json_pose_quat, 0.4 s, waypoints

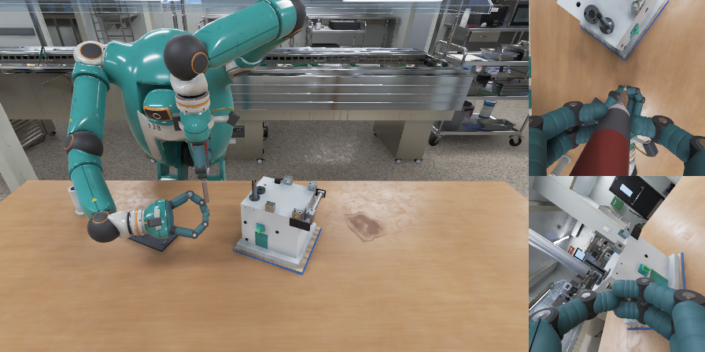R 506 189 151, -22 97 -1, 60 13 -79, 0, tips 0 -6 128, 12 4 130, -12 4 130. L 513 189 281, -16 -2 -99, 98 16 -16, 21, tips 0 20 129, 12 -17 130, -12 -21 130. Base. Camera 1057 323 607, -84 0 -54, 0 100 0
{"right": {"position": [0.506, 0.189, 0.151], "rotation": [0.688, -0.641, -0.304, -0.152], "gripper": 0.000, "thumb": [0.000, -0.006, 0.128], "index": [0.012, 0.004, 0.130], "middle": [-0.012, 0.004, 0.130]}, "left": {"position": [0.513, 0.189, 0.281], "rotation": [0.054, -0.647, -0.758, 0.057], "gripper": 0.021, "thumb": [0.000, 0.020, 0.129], "index": [0.012, -0.017, 0.130], "middle": [-0.012, -0.021, 0.130]}, "base": [0.000, 0.000, 0.000]}

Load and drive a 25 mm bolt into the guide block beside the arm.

{"right": {"position": [0.508, 0.189, 0.154], "rotation": [0.688, -0.640, -0.306, -0.153], "thumb": [0.000, -0.005, 0.128], "middle": [-0.012, 0.003, 0.129]}, "left": {"position": [0.513, 0.189, 0.280], "rotation": [0.052, -0.683, -0.727, 0.054], "gripper": 0.006, "thumb": [0.000, 0.008, 0.122], "index": [0.012, -0.005, 0.124], "middle": [-0.012, -0.011, 0.124]}}
